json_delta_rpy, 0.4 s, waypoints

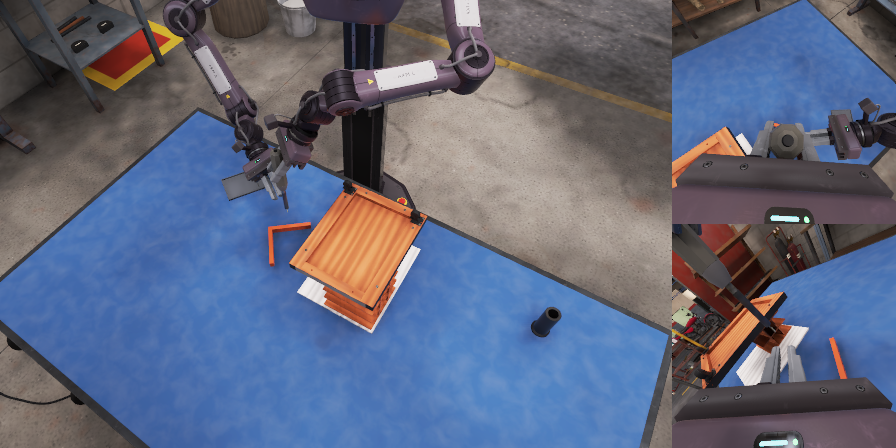R 479 -141 171, 74 59 -32, 40 -77 -51, 10. L 537 -102 342, 29 -51 -81, -87 -50 0, 29. Base. Camera 1208 247 1186, -54 -16 -83, -23 97 -4

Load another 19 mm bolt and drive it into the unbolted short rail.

{"right": {"position": {"x": -26.0, "y": -23.7, "z": -9.6}, "rotation": {"roll": 9.3, "pitch": 26.5, "yaw": -9.5}}, "left": {"position": {"x": 8.1, "y": 5.9, "z": 17.5}, "rotation": {"roll": 0.0, "pitch": 0.0, "yaw": 0.5}, "grip": 0.00}}
